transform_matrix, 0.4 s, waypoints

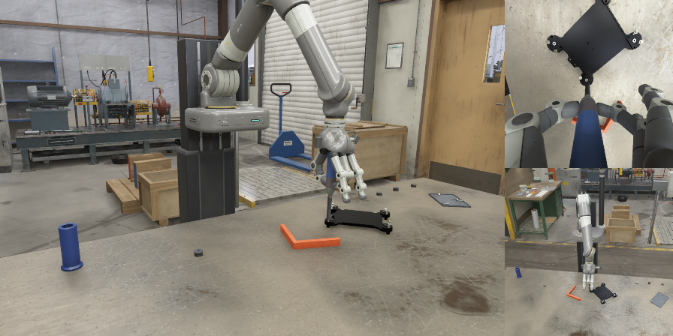R 560 127 131, 0 0 -100, 100 1 0, 22, tips 0 -26 157, 30 95 177, 0 20 159, -30 95 176. Base. Camera 1361 -598 426, -85 48 -22, 49 87 0
matrix: -0.007 1.000 0.004 0.560 1.000 0.007 -0.003 0.127 -0.003 0.004 -1.000 0.131; gripper: 0.022; thumb: 0.000 -0.026 0.157; index: 0.030 0.095 0.177; middle: 0.000 0.020 0.159; ring: -0.030 0.095 0.176
base: 0.000 0.000 0.000

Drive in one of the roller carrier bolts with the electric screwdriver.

matrix: -0.006 1.000 0.005 0.559 1.000 0.006 -0.003 0.127 -0.003 0.005 -1.000 0.120; gripper: 0.008; thumb: 0.000 -0.011 0.150; middle: 0.000 -0.005 0.145
